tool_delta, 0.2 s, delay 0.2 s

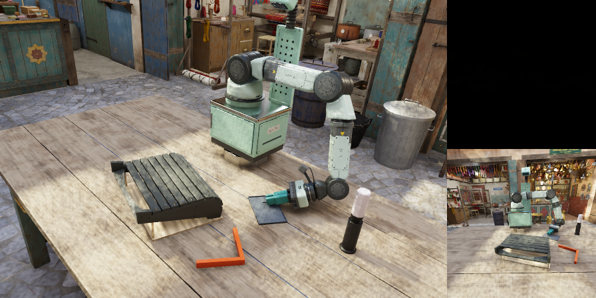R 194 691 955, -94 34 9, -10 0 -100, 6. Camera 713, 2 47 88, 100 -5 0

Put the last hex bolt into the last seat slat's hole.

R440508497508512503497
